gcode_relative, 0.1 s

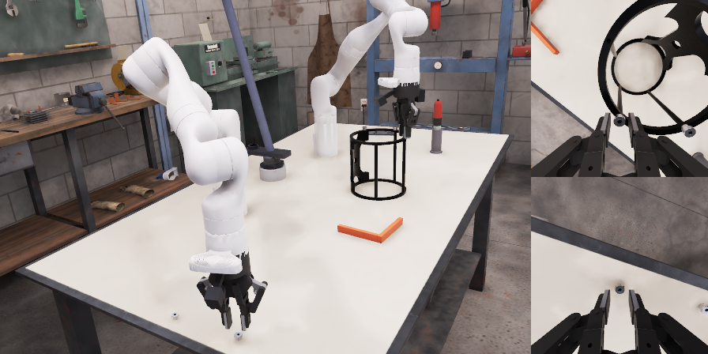R 434 -798 54, 0 0 -100, -95 -32 0, 26. L 489 23 216, 0 0 -100, -71 71 0, 25. Camera 917 -1345 588, -54 77 -34, 83 55 -8

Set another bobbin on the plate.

T1 G91 G1 X-1.0 Y1.0 Z-4.0 A0.0 B0.0 C0.0 S23.4
T2 G91 G1 X0.0 Y0.8 Z3.7
